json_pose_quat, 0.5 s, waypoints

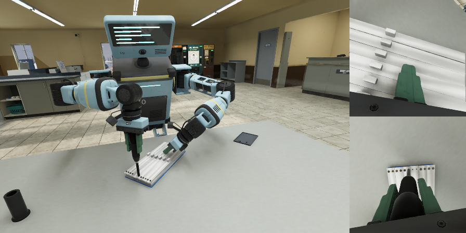R 579 -99 157, 5 -4 -100, -58 -81 1, 34. L 439 45 41, -45 -57 -69, -78 63 -2, 0. Base. Camera 1173 -84 474, -92 23 -32, 25 97 -4
{"right": {"position": [0.579, -0.099, 0.157], "rotation": [0.012, 0.951, -0.306, 0.028], "gripper": 0.034}, "left": {"position": [0.439, 0.045, 0.041], "rotation": [0.352, 0.392, -0.832, 0.175], "gripper": 0.000}, "base": [0.000, 0.000, 0.000]}

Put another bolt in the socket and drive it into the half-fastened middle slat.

{"right": {"position": [0.578, -0.101, 0.152], "rotation": [0.015, 0.951, -0.306, 0.027], "gripper": 0.000}, "left": {"position": [0.439, 0.045, 0.039], "rotation": [0.351, 0.392, -0.832, 0.174]}}
